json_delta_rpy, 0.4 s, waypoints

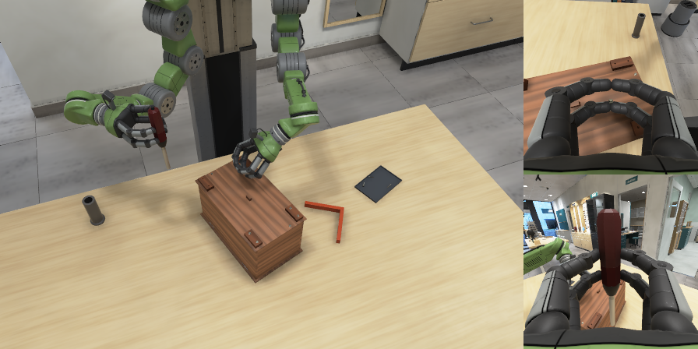R 480 -326 1195, 71 70 7, 71 -71 -3, 23, tips 19 -20 145, 18 19 145, -18 19 145, -18 -20 145. L 513 -127 1000, -1 -78 -62, -100 0 1, 0, tips 18 7 130, 18 -7 129, -18 -6 130, -18 7 130. Base. Camera 1341 -361 1988, -61 23 -76, 34 94 0

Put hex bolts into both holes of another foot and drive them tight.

{"right": {"position": {"x": -0.4, "y": 0.2, "z": 0.7}, "grip": 0.06, "thumb": {"thumb_x": 0.0, "thumb_y": 21.7, "thumb_z": -9.4}, "index": {"index_x": 1.0, "index_y": -34.0, "index_z": -18.0}, "middle": {"middle_x": 1.0, "middle_y": -34.0, "middle_z": -18.0}, "ring": {"ring_x": 1.0, "ring_y": 34.0, "ring_z": -18.0}}, "left": {"position": {"x": -8.7, "y": -82.4, "z": 2.6}, "rotation": {"roll": -24.0, "pitch": -0.6, "yaw": 0.2}, "thumb": {"thumb_x": 0.0, "thumb_y": -1.4, "thumb_z": -0.5}, "index": {"index_x": 0.0, "index_y": 1.2, "index_z": -0.6}, "middle": {"middle_x": 0.0, "middle_y": 1.6, "middle_z": -0.7}, "ring": {"ring_x": 0.0, "ring_y": -1.6, "ring_z": -0.9}}}
